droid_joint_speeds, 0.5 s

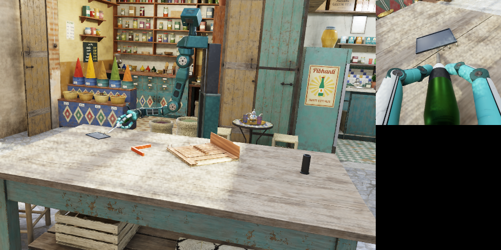R joints 22 5 78 95 -87 41, 528 62 56, 72 55 -42, 20 -75 -63, 25, tips 0 -19 151, 19 11 151, -18 11 151. Torso joints 641. Base. Camera 468 2332 605, -18 -96 -23, -98 17 5

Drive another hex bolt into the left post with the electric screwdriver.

[-0.07, 0.05, -0.09, 0.02, 0.06, -0.03, 0.93, 0.000, 0.000, 0.000, -0.001, 0.000, 0.000, 0.000, 0.000, 0.000, 0.000, 0.000, 0.000, 0.000]
